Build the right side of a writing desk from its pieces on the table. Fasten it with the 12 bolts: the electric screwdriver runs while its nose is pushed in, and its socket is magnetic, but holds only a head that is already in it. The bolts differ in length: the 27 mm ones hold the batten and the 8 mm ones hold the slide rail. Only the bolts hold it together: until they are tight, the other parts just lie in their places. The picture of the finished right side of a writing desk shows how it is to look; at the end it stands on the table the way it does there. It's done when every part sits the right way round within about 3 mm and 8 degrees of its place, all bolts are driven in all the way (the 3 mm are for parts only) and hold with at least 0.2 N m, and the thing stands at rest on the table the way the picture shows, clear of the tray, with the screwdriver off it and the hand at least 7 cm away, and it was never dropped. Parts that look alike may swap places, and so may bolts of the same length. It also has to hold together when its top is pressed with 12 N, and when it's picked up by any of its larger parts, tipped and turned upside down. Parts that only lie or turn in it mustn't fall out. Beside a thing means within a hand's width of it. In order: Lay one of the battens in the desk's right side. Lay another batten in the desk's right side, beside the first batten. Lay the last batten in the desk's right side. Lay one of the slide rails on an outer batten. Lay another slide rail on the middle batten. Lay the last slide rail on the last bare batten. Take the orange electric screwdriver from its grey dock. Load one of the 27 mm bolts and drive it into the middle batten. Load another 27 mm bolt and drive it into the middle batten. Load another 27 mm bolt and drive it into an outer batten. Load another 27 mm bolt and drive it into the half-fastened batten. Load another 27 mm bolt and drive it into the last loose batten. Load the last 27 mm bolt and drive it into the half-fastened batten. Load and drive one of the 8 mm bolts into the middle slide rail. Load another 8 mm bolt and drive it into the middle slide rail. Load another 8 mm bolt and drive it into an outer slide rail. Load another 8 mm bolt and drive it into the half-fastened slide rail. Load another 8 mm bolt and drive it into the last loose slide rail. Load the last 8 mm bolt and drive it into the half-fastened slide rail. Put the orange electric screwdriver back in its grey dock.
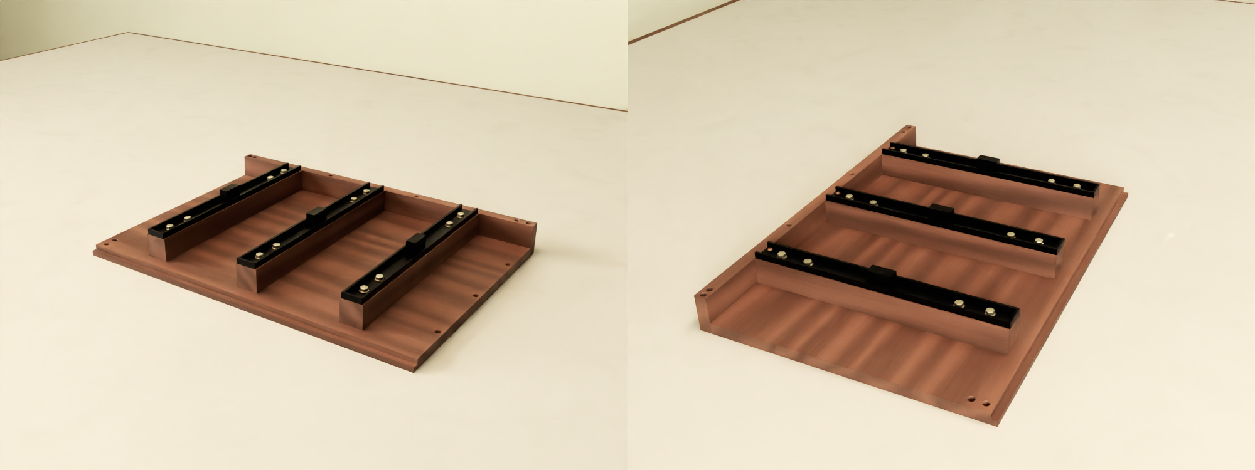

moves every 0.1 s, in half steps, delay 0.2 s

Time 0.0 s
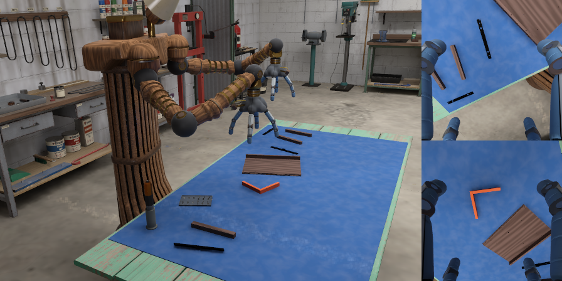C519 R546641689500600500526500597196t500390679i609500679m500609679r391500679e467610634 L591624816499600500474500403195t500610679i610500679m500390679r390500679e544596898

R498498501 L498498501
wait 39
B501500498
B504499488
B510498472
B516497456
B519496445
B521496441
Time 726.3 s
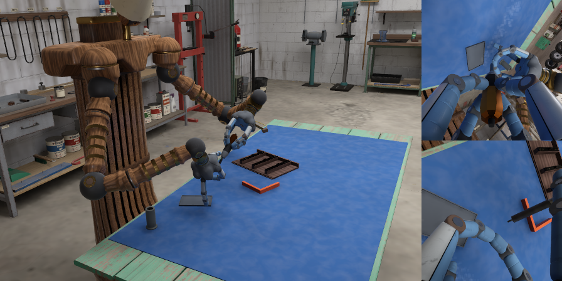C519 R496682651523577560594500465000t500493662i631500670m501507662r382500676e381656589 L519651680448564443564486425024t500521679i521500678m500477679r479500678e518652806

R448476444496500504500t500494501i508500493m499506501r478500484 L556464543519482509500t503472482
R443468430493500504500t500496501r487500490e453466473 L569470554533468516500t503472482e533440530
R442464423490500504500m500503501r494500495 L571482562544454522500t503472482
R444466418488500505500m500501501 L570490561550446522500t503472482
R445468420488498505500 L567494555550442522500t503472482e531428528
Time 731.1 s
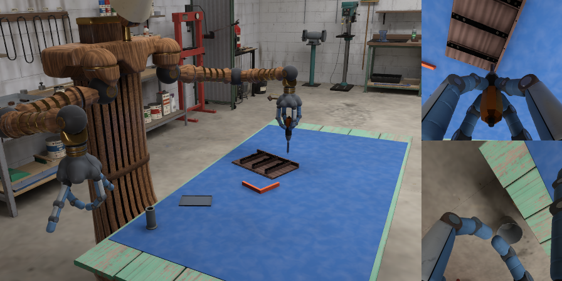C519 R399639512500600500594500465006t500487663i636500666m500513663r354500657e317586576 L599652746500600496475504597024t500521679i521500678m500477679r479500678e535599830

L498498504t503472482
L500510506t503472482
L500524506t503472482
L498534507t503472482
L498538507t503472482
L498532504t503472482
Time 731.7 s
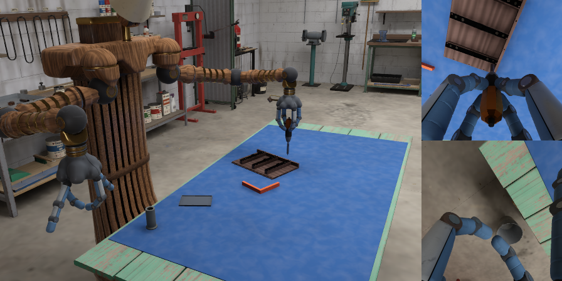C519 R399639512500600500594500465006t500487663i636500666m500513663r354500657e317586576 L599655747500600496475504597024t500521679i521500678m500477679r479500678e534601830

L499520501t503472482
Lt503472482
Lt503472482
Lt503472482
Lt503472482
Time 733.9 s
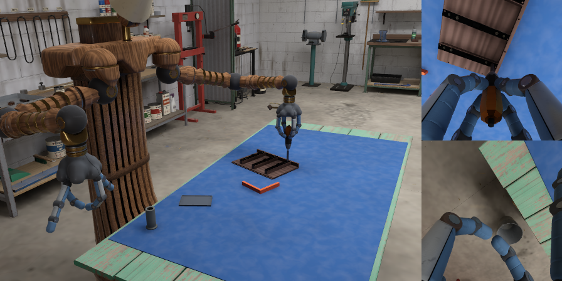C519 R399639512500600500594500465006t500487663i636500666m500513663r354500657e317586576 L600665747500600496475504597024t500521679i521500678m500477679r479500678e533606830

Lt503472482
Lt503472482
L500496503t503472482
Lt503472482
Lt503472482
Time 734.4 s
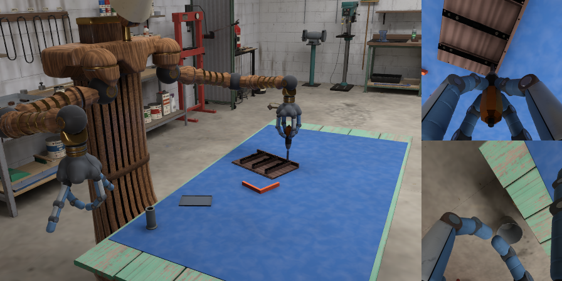C519 R399639512500600500594500465006t500487663i636500666m500513663r354500657e317586576 L600665747500600496475504597024t500521679i521500678m500477679r479500678e533606830

Lt503472482
L499496501t503472482
Lt503472482
Lt503472482
Lt503472482
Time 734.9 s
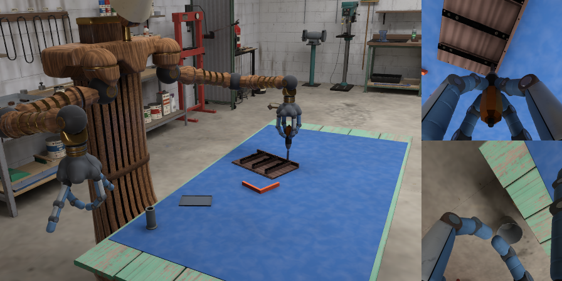C519 R399639512500600500594500465006t500487663i636500666m500513663r354500657e317586576 L600665747500600496475504597024t500521679i521500678m500477679r479500678e533606830

L499498501t503472482
L499502501t503472482
L499504501t503472482
Lt503472482
Lt503472482
Lt503472482
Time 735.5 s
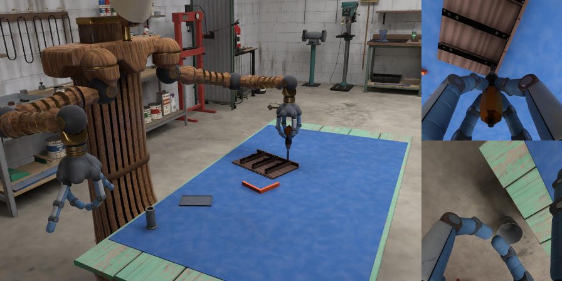C519 R399639512500600500594500465006t500487663i636500666m500513663r354500657e317586576 L600665747501600496475504597024t500521679i521500678m500477679r479500678e533606830

Lt503472482
L500504503t503472482e500514494
Lt503472482
L500504503t503472482
L500504503t503472482
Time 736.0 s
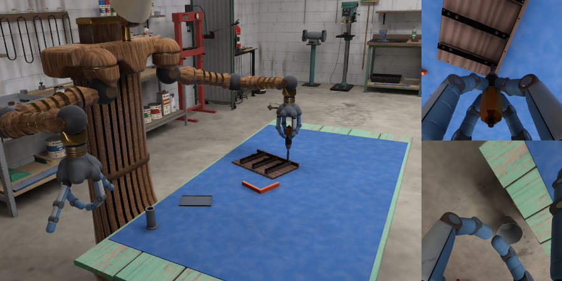C519 R399639512500600500594500465006t500487663i636500666m500513663r354500657e318586575 L600665747501600496475504597024t500521679i521500678m500477679r479500678e533608829

L497506503t503472482i472501483
Lt503472482
L500506503t503472482
L500506503t503472482
Lt503472482
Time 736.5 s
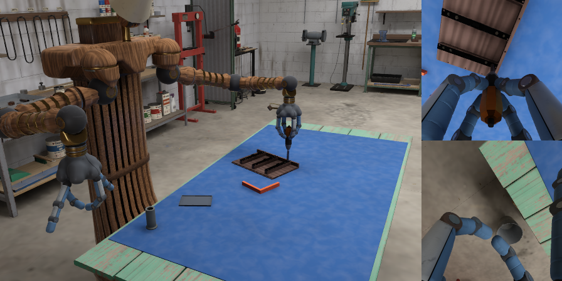C519 R399639512500600500594500465006t500487663i636500666m500513663r354500657e318587575 L600666747501600496475504597024t500521679i521500678m500477679r479500678e533608829

Lt503472482
L499506501t503472482
Lt503472482
L498506504t503472482
L498506504t503472482
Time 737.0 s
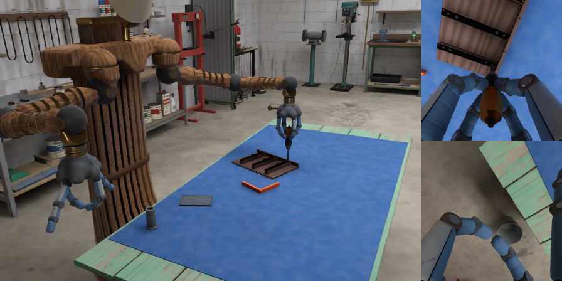C519 R399639512500600500594500465006t500487663i636500666m500513663r354500657e318587575 L600666747501600496475504597024t500520679i521500678m500477679r479500678e533608829

Lt503472482
Lt503472482
L499506501t503472482
Lt503472482
Lt503472482
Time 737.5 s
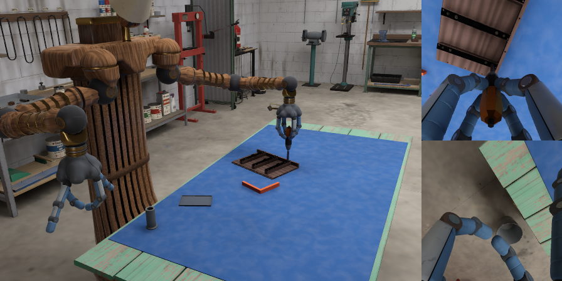C519 R399639512500600500594500465006t500487663i636500666m500513663r354500657e318587575 L600666747501600496475504597024t500520679i521500678m500477679r479500678e533609829

L498506504t503472482
Lt503472482
L500508503t503472482
Lt503472482
Lt503472482
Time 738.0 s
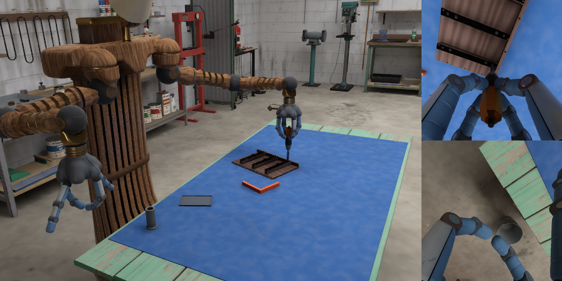C519 R399639512500600500594500465006t500487663i636500666m500513663r354500657e318587575 L600666747501600496475504597024t500520679i521500678m500477679r479500678e533609829

L497506503t503472482
Lt503472482
Lt503472482
Lt503472482
L500508503t503472482
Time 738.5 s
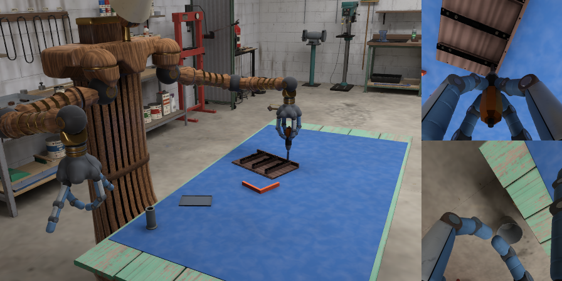C519 R399639512500600500594500465006t500487663i636500666m500513663r354500657e318587575 L600667747501600496475504597024t500520679i521500678m500477679r479500678e533609829

Lt503472482
Lt503472482
Lt503472482
Lt503472482
L498508504t502472482i474506483m506539473r529496482
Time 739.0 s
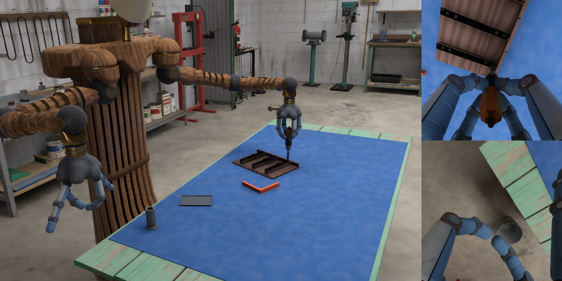C519 R399639512500600500594500465006t500487663i636500666m500513663r354500657e318587575 L600667747501600496475504597024t500520679i521499678m499477679r479500678e533609829

Lt502473482i476509484m511539473r531492482
Lt502472482i475507484
Lt502472483r529496483
Lt502472482i473503483r528499483
Lt502472482
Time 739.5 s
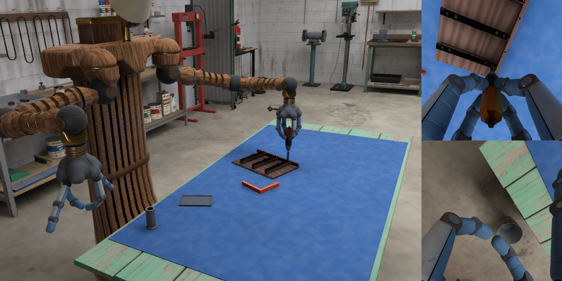C519 R399639512500600500594500465006t500487663i636500666m500513663r354500657e318587575 L600667747501600496475504597024t500520679i521500678m500476679r479499678e532609829

Lt502472482i472502483
Lt502472482
Lt502472482m500539473
Lt502472482i472501483
Lt502472482
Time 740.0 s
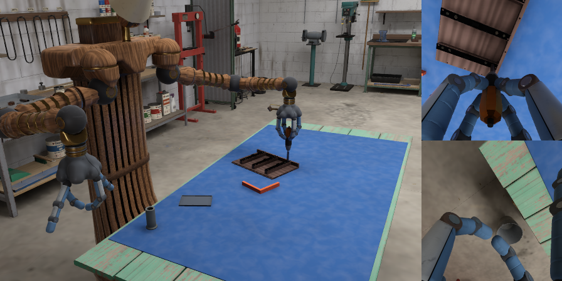C519 R399639512500600500594500465006t500487663i636500666m500513663r354500657e318587575 L600667747501600496475504597024t500520679i521501678m501477679r479499678e533609829

Lt502472482r527500483
Lt502472482
Lt502472482
L499500501t502472482
L499492501t502472482r527501484
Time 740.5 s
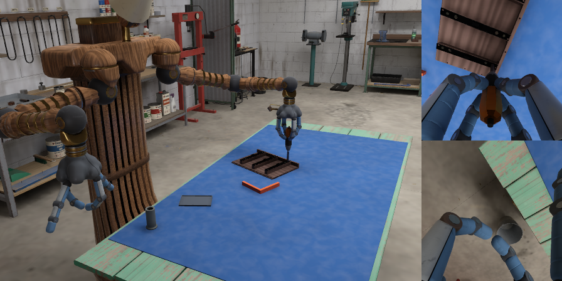C519 R399639512500600500594500465006t500487663i636500666m500513663r354500657e318587575 L600667747501600496475504597024t500520679i521500678m501476679r479499678e533609829

L497492503t502472482
L498494504t502472482m500539473
L500498503t502472482
L500504503t502472482r527500483
L500508503t502472482i472501483m500539473
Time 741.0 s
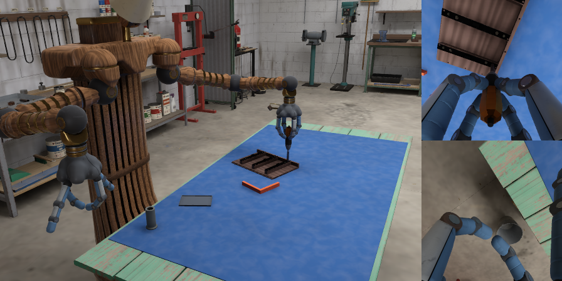C519 R399639512500600500594500465006t500487663i636500666m500513663r354500657e318587575 L600666747500600496475504597024t500521679i521500678m501477679r479499678e533609829

L500510503t502472482
L500510503t502472482
Lt502472482
Lt502472483i474506484m507539473r529495483
Lt502472483i476509485m511539473r530492482
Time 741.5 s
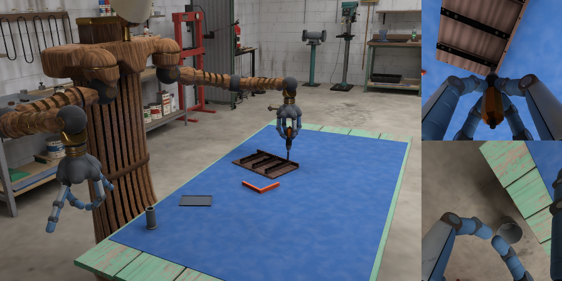C519 R399639512500600500594500465006t500487663i636500666m500513663r354500657e318587575 L600667747501600496475504597024t500520679i519497677m494477679r477503679e533609829

Lt502472482r530495482
Lt502472482i473504484
Lt502472482i473502484m501539473r528499483
Lt502472482
Lt502472482r527500483
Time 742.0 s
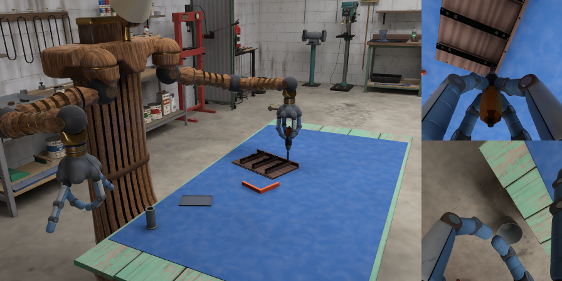C519 R399639512500600500594500465006t500487663i636500666m500513663r354500657e318587575 L600667747501600496475504597024t500521679i521501678m501477679r479499678e533609829

Lt502472482i472501483
Lt502472482
Lt502472482
Lt502472482r527500483
Lt502472482m500539473
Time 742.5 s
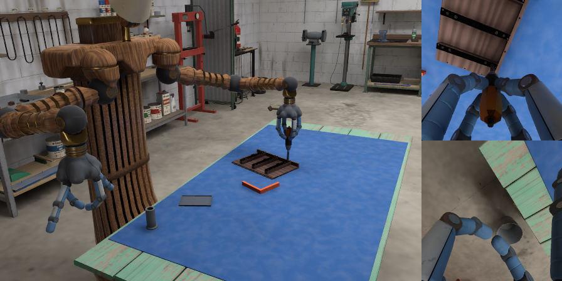C519 R399639512500600500594500465006t500487663i636500666m500513663r354500657e318587575 L600667747500600496475504597024t500521679i522501678m501477679r479499678e533609829

Lt502472482
Lt502472482
Lt502472482r527501483
Lt502472482i472500483m499539473
Lt502472482
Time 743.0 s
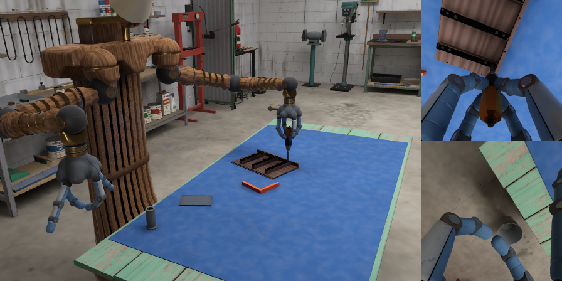C519 R399639512500600500594500465006t500487663i636500666m500513663r354500657e318587575 L600667747500600496475504597024t500521679i521501678m501477679r479499678e533609829

Lt502472482
Lt502472482i472501483
Lt502472482
Lt502472482
Lt502472482
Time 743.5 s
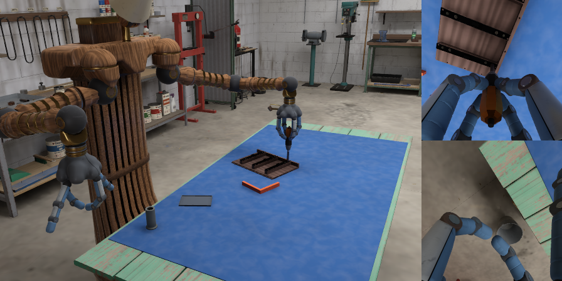C519 R399639512500600500594500465006t500487663i636500666m500513663r354500657e318587575 L600667747500600496475504597024t500521679i521500678m500477679r479500678e533609829

L499504501t502472482
L500498503t502472482
L498494504t502472482
L497494503t502472482
Lt502472482
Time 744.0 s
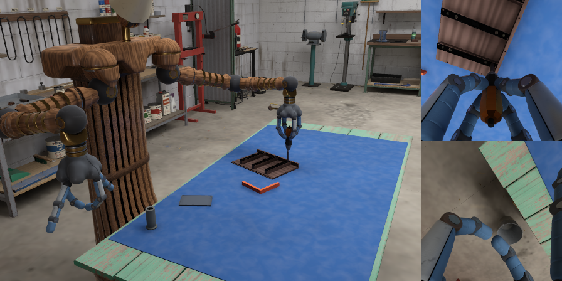C519 R399639512500600500594500465006t500487663i636500666m500513663r354500657e318587575 L600666747500600496475504597024t500521679i521500678m500477679r479500678e533609829

L499496501t502472482
Lt502472482
Lt502472482
Lt502472482
Lt502472482
